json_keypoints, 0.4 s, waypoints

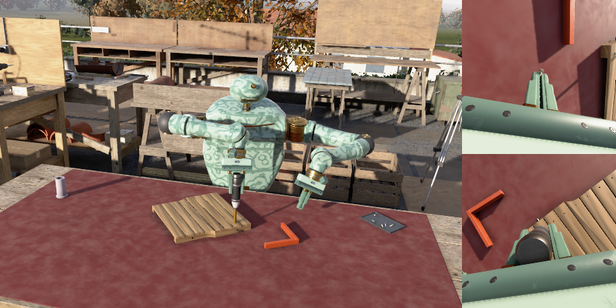R 614 -55 163, 39 0 -92, 1 -100 0, 32. L 516 211 57, 27 -38 -89, -5 -92 38, 2. Base. Camera 2092 -129 826, -94 3 -33, 2 100 3
{"right": {"points": [567.2, -55.4, 273.5, 613.2, -29.2, 162.7, 613.9, -81.0, 162.9]}, "left": {"points": [483.6, 256.3, 162.9, 515.4, 200.9, 60.7, 516.5, 221.0, 52.5]}, "base": [0.0, 0.0, 0.000]}

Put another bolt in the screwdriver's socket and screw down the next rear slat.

{"right": {"points": [567.3, -55.5, 269.5, 613.1, -45.5, 158.5, 613.1, -65.5, 158.5]}, "left": {"points": [479.0, 169.8, 155.9, 516.6, 102.6, 63.4, 524.9, 119.5, 56.6]}, "base": [-0.1, 0.0, 0.000]}
